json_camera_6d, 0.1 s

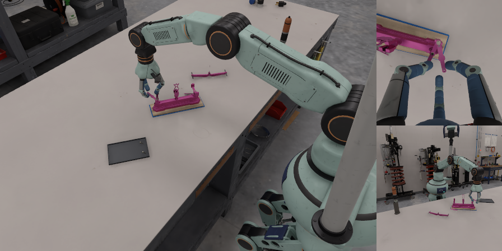R -157 -141 1167, 1 69 72, -100 2 -1, 30, tips 0 -23 147, 19 11 146, -20 12 146. Base. Camera 836, -1 -69 -73
{"arm": {"position": [-0.157, -0.141, 1.167], "rotation": [0.023, 0.725, -0.689, -1.000, 0.022, -0.011], "gripper": 0.030, "thumb": [0.000, -0.023, 0.147], "index": [0.019, 0.011, 0.146], "middle": [-0.020, 0.012, 0.146]}, "base": [0.000, 0.000, 0.000]}

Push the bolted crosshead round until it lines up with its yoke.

{"arm": {"position": [-0.156, -0.142, 1.169], "rotation": [0.014, 0.725, -0.689, -1.000, 0.015, -0.005], "gripper": 0.031, "thumb": [0.000, -0.025, 0.147], "index": [0.019, 0.010, 0.146], "middle": [-0.021, 0.012, 0.146]}, "base": [0.000, 0.000, 0.000]}
